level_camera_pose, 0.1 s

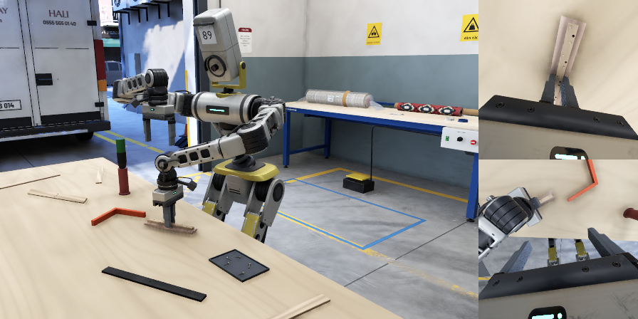R -275 262 1345, 0 100 -1, -80 0 61, 110. L -236 522 1241, 0 100 0, -41 0 -91, 13. Base. Camera 1306, 0 24 97, 100 1 0
R431566586500600499420500561110 L441630560500600500459500409013 B500500500

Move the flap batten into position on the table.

L441631560500600500459500409000
